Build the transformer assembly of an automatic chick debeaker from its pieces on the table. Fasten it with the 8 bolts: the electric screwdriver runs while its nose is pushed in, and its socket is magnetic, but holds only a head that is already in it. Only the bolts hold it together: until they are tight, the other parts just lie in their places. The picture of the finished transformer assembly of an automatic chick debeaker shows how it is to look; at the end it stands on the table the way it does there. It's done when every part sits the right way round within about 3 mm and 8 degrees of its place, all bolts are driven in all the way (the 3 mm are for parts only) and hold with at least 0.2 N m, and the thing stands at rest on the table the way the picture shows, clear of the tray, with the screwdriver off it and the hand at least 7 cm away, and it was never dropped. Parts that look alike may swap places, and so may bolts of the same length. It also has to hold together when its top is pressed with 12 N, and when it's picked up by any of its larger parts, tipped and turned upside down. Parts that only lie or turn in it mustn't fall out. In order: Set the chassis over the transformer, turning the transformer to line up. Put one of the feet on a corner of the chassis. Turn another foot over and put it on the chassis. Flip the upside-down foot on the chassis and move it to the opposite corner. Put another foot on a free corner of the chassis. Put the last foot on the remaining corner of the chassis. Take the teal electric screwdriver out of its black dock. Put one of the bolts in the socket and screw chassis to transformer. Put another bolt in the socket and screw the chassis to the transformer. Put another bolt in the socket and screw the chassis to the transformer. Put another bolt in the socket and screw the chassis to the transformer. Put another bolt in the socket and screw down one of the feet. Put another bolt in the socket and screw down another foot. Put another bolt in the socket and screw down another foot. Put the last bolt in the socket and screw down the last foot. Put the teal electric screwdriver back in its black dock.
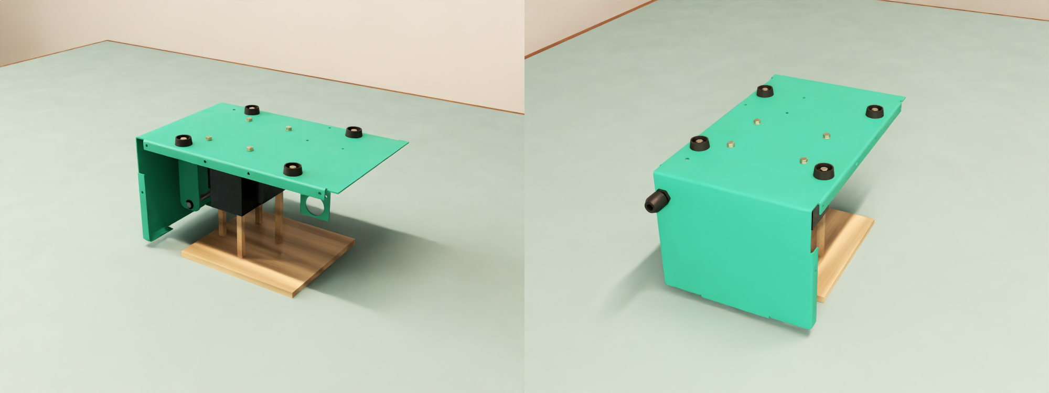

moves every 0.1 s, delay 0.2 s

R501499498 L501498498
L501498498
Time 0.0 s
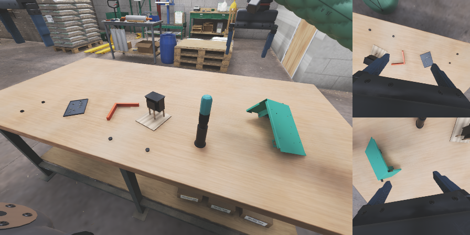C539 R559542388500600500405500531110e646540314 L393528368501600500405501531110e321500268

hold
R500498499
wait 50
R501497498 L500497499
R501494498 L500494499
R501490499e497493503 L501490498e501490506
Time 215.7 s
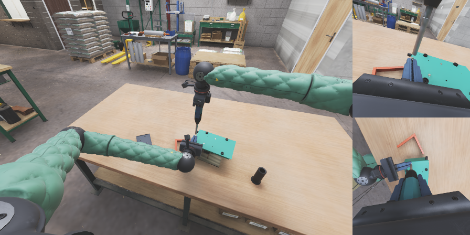C539 R525617396499600500532500595034e630555325 L524657397531523592595500468002e385619355

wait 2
L501497499
L501495498
L501492498
L501490498
L501490498
L500490499
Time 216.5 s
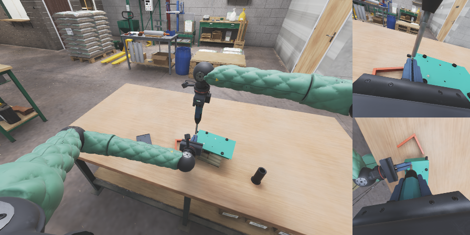C539 R525617396499600500532500595034e630555325 L525655397531523592595500468002e384619355

L500491499
L500492499
hold
L501495499
L501495499505500499500e504500502
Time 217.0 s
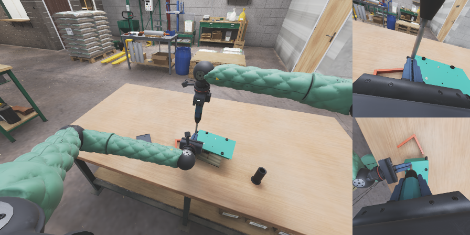C539 R524616396499600501531500595034e630555325 L524652397531524592595500468002e384618355

L501496500509500498500
R501501498 L501496501512500496500
L501496500514499495500
L501496499512499496508
L501496499507500497500
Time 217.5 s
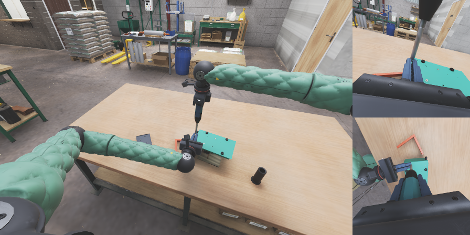C539 R525616396499600501531499595034e630555325 L525652397531509595595500468003e385620354

L500497499
hold
L501497498501499500500
L501497499
L501499499
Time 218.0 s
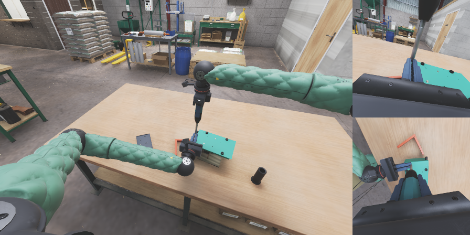C539 R525616396499600501531499595034e630555325 L525652397532503595595500468003e385622354

L500502499
L500501499
L500500499500500500508
hold
hold
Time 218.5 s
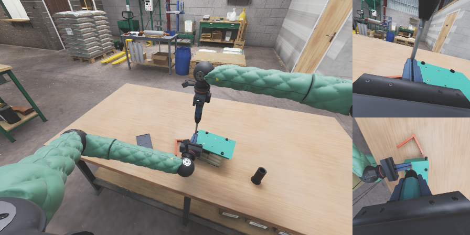C539 R525616396499600501532499595034e630555325 L525653397531502595595500468002e385622353

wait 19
L501498499501500500514
L501498499501500500509
hold
hold
L500498498
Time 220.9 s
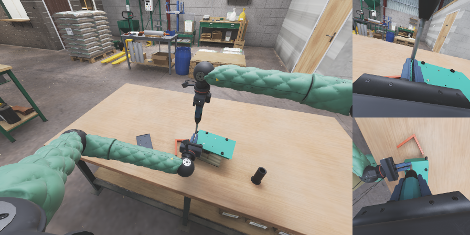C539 R525616396500600501532500595034e630555325 L525653397532502595595500468011e385622353

L500499495
L498499491500500499500
L493501487497499496500
R500497499 L486503487493499493500e489501493
L478507493486498485500
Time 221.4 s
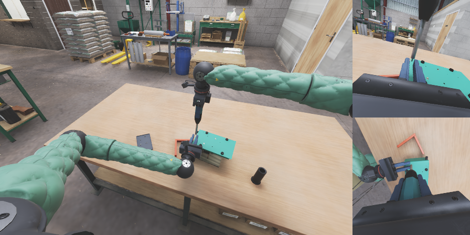C539 R525617396499600500532500595034e630555325 L523653394531503595595497469011e384623352

R501496499 L472510501479496478500
R504497497 L469512506474494473500e470496483
R508499496 L468512509472492471500
R516502492 L468512511471489470500
R522503488 L469511510472487471500
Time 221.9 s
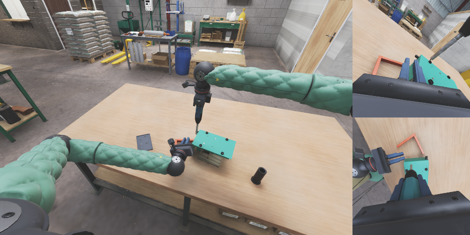C539 R526617396499600500532500595034e632555324 L509659396529527592586450488011e369621343

R528505485 L467512509472484472500e475490485
R530507485 L466512509472482473500
R529508486 L465511510473479474500
R526508487499501500500 L466511509474477476500
R521506488 L467511509474475477500
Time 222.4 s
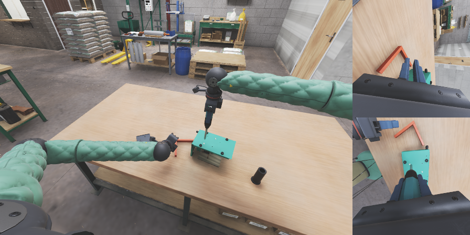C539 R540621390499600501532500595034e643558316 L490667401525557578545422543011e354617334

R517504491 L468510508474474479500
R513502493 L466510509475472481500e490491495
R508500495 L466510508475470482500
R504499497 L466510507476468484500
R502498498 L466510506477467486500
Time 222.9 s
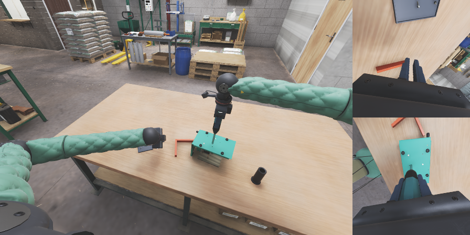C539 R548625386499600500532501595034e650560310 L472673406518581556483446583011e346612329

L466510506478465489500
L465509508478464491500
L467508508480464494500
L465508508480462496500
L466509506481462498500e508506506
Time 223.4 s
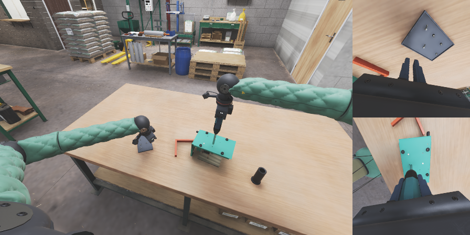C539 R549625386499600500532501595034e650560310 L454679411509595529425487565011e344611326

L469509505483464499500
L473509505485469501500
L480510502489477501500
L490507501494487501500
L496505499498495501500
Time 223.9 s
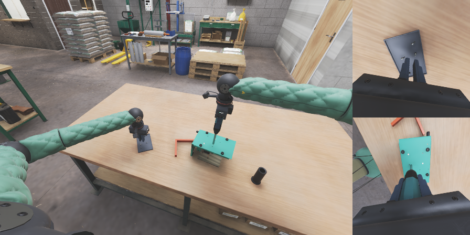C539 R549625386499600500532501595034e650559310 L439685413501600502401501512011e346613327

L500501499500499501500
hold
hold
hold
hold
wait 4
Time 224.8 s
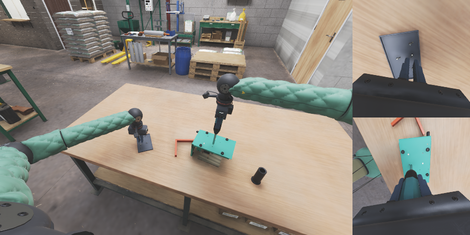C539 R549625386499600500532501595034e650559310 L438687414500600500400500507011e347614327

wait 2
R500497497
R499498495
R498499494
R498500494
R499500495
R501501497
R501501498
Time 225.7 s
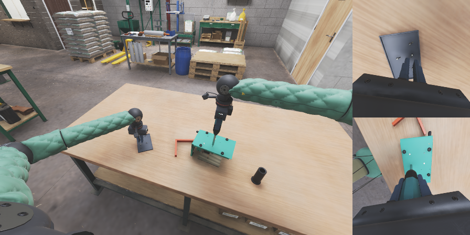C539 R548625384499600500532501595034e651560309 L438687414500600500400500507011e347614327

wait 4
R501497499
hold
R500499498
R500500498
R502500498
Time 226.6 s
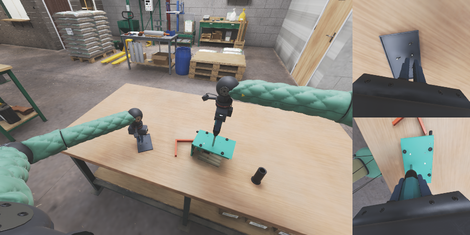C539 R548626384499600500532501595034e651561309 L438687414500600500400500507011e347614327

hold
R500499500
R498499500
R498499498
R500499496
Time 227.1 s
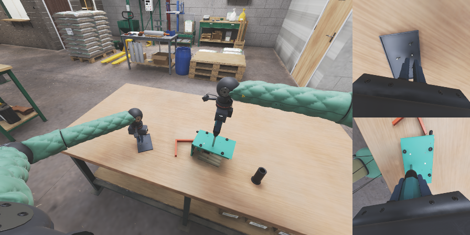C539 R548627384499600499532501595034e650561310 L438687414500600500400500507011e347614327

R503499498
R504499500500500500500
R501499501
R497500500
hold
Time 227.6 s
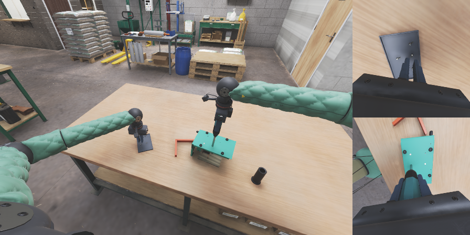C539 R548627384498600499532501595034e651561309 L438687414500600500400500507011e347614327

R498499499
hold
hold
hold
hold
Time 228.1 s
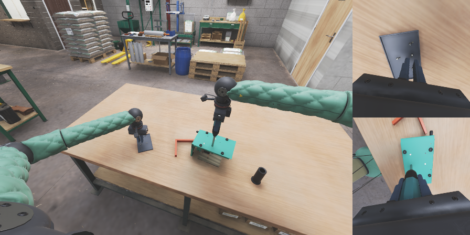C539 R547627384501600499532501595034e650561311 L438687414500600500400500507011e347614327

hold
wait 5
R500499498 L500500499
R501499497 L500502499500501500500
R501500497 L501505498
L501507498500502500500
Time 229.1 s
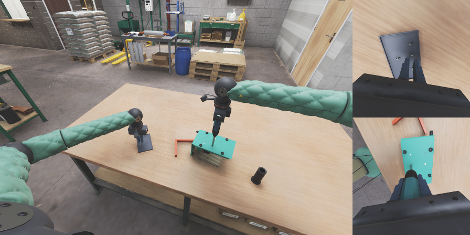C539 R547627384500600500532500595034e650561310 L438688414501600500400501508011e347614327

R501501498 L501507498
R501502498 L501506499
R500503499 L501504499
R500503499 L501502499
L500500499
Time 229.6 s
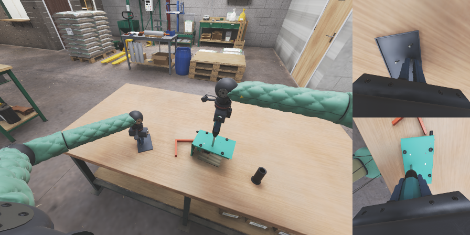C539 R547628384500600500532500595034e650561310 L438692414501600500400501510011e348616327

hold
L500499499500500500497
hold
hold
L501499499500500500497
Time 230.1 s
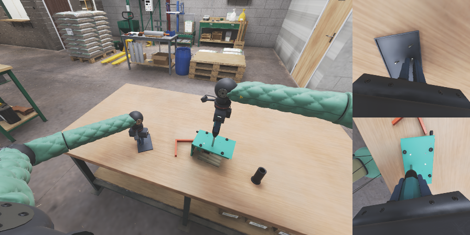C539 R547628384500600500532500595034e650561310 L438692414501600500400501510006e348616327

hold
hold
hold
hold
L501499499500500500508
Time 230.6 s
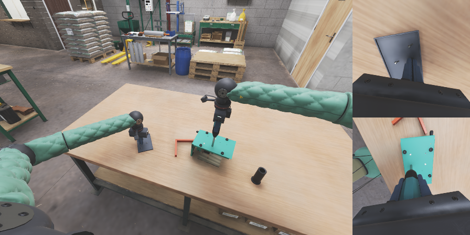C539 R547628384500600500532500595034e650561310 L438692414501600500400501510002e348616327

R501501498
hold
hold
R500502498
hold
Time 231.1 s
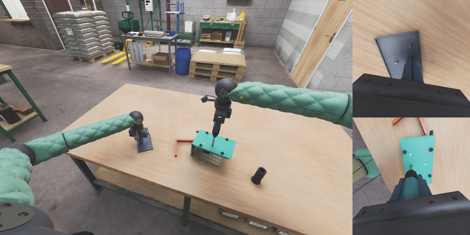C539 R547628384500600500532500595034e650562310 L438692414501600500400501510002e348616327

hold
R501502498
hold
hold
hold
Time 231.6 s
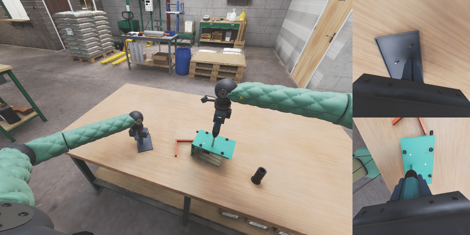C539 R547629384500600500532500595034e650562310 L438692414501600500400501510002e348616327

R500502499
hold
hold
hold
hold
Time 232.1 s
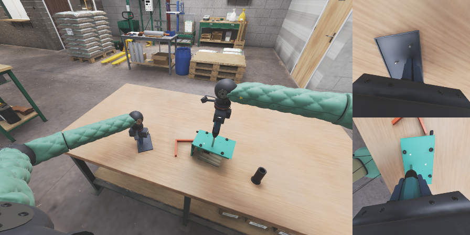C539 R547629384500600500532500595034e650562310 L438692414501600500400501510002e348616327

hold
hold
hold
hold
hold
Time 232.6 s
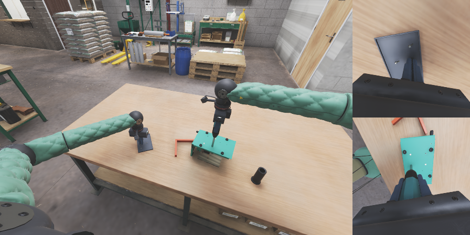C539 R547629384500600500532500595034e650562310 L438692414501600500400501510002e348616327

hold
hold
hold
hold
hold
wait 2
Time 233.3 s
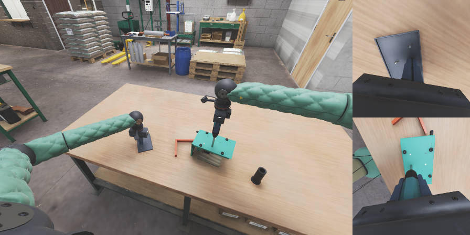C539 R547629384500600500532500595034e650562310 L438692414501600500400501510002e348616327

hold
hold
hold
hold
hold
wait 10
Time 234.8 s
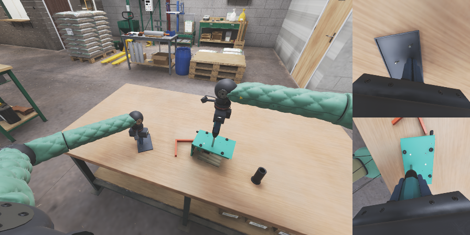C539 R547629384500600500532500595034e650562310 L438692414501600500400501510002e348616327

hold
hold
hold
hold
hold
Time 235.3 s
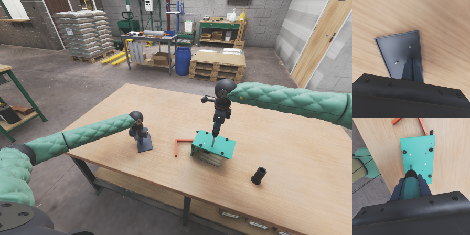C539 R547629384500600500532500595034e650562310 L438692414501600500400501510002e348616327

hold
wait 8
R501500498 L501496498
R501498498 L501491498501501500500
R501494498 L505485498503506500500
R500490498 L511481497505512500500
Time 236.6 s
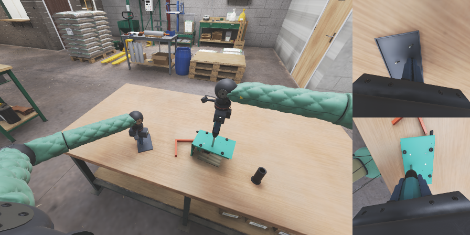C539 R547628384500600500532500595034e650562310 L438691413501600500401501510002e348616327

R499484499 L520481494509522499500
R496479501 L528483492512531499500
R491481504e489492511 L533486490515536501500e503498505
R486484508 L537488489517539502500
R480488511 L537488490518540504500
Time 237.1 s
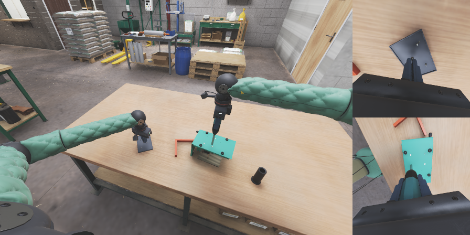C539 R545622384500600500532500595034e649558311 L449683411504598517415495552002e346612327

R477491513 L536488491519539506500
R475492514501499500500 L536487490519537508500
R475492515 L536487489520537511500
R477492513 L536487490521535513500
R479493512 L537486490522534514500
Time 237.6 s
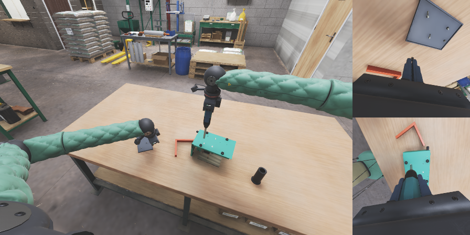C539 R533618392500600500532500595034e638556320 L469677406513589543471462588002e348612329

R484494508 L537486489522533516500e516504514
R490495505 L538486489523533519500
R496496502 L538486490524530521500
L537487490524528522500
L536487489524526523500
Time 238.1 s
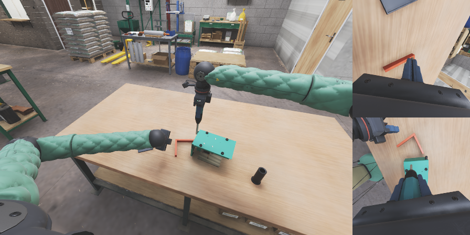C539 R525616397500600500531500595034e631556325 L488670402521572566538432562002e356615336

L536486489525525525500
L535485489526523526500
L535484488526522528500e530502522
L536484488526519529500
L537485489527517529500
